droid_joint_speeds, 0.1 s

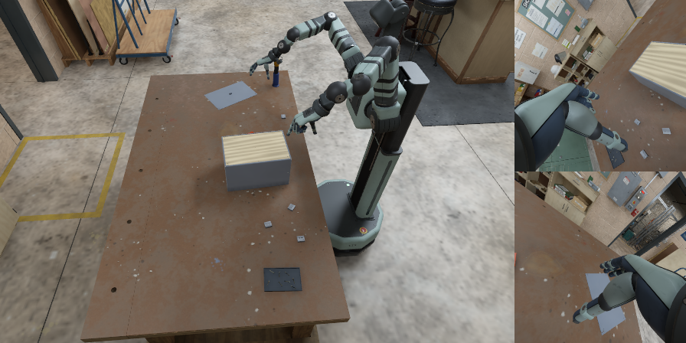R joints 148 64 33 109 45 10 -33, 543 -359 281, 17 16 -97, 96 -27 13, 81, tips 13 -10 103, 18 89 104, 3 89 105, -11 90 102. L joints 170 -11 -51 105 -51 -33 -1, 447 340 473, -1 0 -100, -100 0 1, 60, tips 13 11 103, 13 -87 104, 5 -37 63, -9 -33 56. Torso joints 738. Base. Camera 672 1208 1251, -5 -66 -75, -100 7 0

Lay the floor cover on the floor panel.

[-0.02, 0.02, -0.01, -0.05, -0.03, -0.02, -0.05, 0.00, 0.000, 0.000, 0.000, 0.000, 0.000, 0.000, 0.000, 0.000, 0.000, 0.000, 0.000, 0.000, 0.00, -0.04, 0.03, 0.00, 0.00, 0.00, 0.04, 0.25, 0.000, 0.000, 0.000, 0.000, 0.000, 0.000, 0.000, 0.000, 0.000, 0.000, 0.000, 0.000, 0.000, 0.010, -0.033, -0.08]
